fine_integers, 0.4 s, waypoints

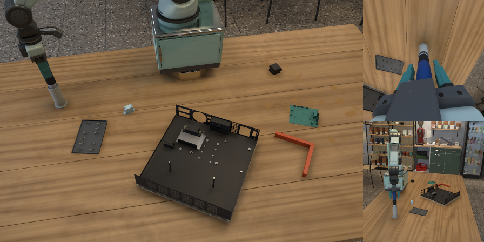R 140 -520 178, 0 1 -100, -96 -28 0, 51. Camera 1050 -164 892, -64 8 -76, 15 99 -2
13970,-52022,17815,-25108,18792,72,5117

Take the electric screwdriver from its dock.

13930,-52054,17771,-25113,18798,59,8
